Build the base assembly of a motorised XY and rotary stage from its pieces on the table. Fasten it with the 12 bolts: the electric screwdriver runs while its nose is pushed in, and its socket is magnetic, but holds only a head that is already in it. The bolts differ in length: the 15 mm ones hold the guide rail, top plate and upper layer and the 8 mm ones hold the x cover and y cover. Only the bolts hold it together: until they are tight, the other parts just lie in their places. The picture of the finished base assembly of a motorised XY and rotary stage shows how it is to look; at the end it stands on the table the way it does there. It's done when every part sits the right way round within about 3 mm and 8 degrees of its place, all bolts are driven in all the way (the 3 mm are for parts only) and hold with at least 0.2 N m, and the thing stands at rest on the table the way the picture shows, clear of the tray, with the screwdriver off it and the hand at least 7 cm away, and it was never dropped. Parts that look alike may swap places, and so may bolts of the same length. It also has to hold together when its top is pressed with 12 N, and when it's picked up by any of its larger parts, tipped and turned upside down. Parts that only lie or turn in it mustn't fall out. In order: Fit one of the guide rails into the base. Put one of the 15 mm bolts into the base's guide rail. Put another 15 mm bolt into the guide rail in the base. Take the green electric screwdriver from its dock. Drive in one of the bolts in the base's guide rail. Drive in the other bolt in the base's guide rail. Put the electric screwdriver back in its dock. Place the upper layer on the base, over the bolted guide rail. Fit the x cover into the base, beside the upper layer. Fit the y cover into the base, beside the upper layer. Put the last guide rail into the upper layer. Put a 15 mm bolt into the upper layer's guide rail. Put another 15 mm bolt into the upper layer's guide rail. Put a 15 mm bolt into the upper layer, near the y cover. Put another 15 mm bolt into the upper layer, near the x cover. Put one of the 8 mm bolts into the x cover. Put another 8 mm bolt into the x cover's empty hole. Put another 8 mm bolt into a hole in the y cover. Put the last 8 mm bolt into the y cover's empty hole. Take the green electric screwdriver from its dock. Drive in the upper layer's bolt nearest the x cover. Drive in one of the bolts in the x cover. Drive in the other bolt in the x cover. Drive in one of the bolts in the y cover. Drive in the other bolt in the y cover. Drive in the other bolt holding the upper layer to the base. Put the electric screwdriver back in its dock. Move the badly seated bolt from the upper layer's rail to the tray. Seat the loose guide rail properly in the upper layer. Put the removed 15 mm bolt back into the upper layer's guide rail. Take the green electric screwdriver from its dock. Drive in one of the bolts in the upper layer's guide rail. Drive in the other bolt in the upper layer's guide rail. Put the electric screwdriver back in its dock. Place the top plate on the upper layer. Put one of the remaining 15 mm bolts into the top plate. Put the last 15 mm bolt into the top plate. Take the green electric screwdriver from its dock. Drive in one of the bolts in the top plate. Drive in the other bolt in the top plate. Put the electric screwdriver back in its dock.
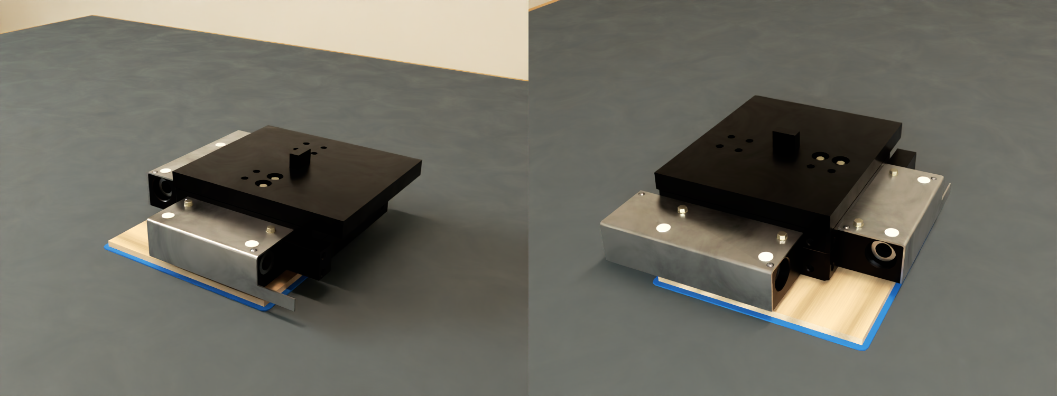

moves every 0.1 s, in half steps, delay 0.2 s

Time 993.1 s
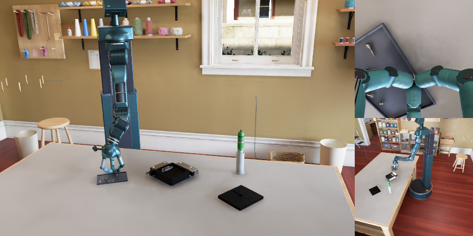C518 R413693633500600500574500567005t500489636i510506637m490506636e417641711

hold
R500502500
R500504500
R500506500t500499501
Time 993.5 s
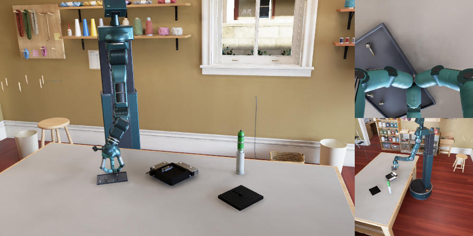C518 R413693633500600500574500567006t500489636i510506637m490506636e417641711

hold
hold
hold
hold
